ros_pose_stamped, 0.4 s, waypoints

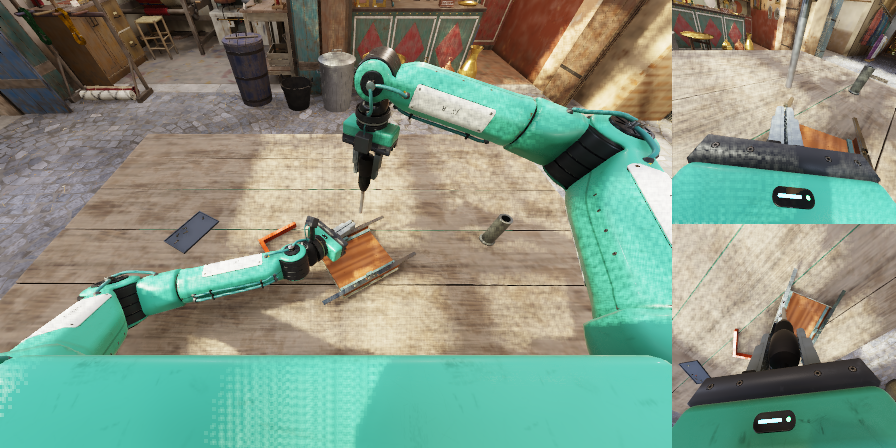R 585 -73 269, -1 0 -100, -50 -87 1, 37. L 554 -42 87, 69 -70 -18, -71 -70 0, 2. Base. Head 0 52. Camera 131 0 642, 61 0 -79, 0 -100 0
right_pose: {position: {x: 0.5852, y: -0.0729, z: 0.2692}, orientation: {x: 0.966, y: -0.260, z: -0.007, w: 0.001}}
right_gripper: {position: 0.0373}
left_pose: {position: {x: 0.5545, y: -0.0421, z: 0.0873}, orientation: {x: 0.710, y: -0.296, z: 0.589, w: 0.248}}
left_gripper: {position: 0.0018}
base: {forward: 0.0000, left: 0.0000, turn_left: 0.000}
head: {pan: 0.000, tilt: 0.908}

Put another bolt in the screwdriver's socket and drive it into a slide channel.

right_pose: {position: {x: 0.5860, y: -0.0719, z: 0.2709}, orientation: {x: 0.966, y: -0.260, z: -0.007, w: 0.001}}
right_gripper: {position: 0.0279}
left_pose: {position: {x: 0.5765, y: -0.0641, z: 0.0873}, orientation: {x: 0.709, y: -0.295, z: 0.591, w: 0.248}}
left_gripper: {position: 0.0001}
base: {forward: -0.0001, left: 0.0007, turn_left: 0.000}
head: {pan: 0.002, tilt: 0.908}
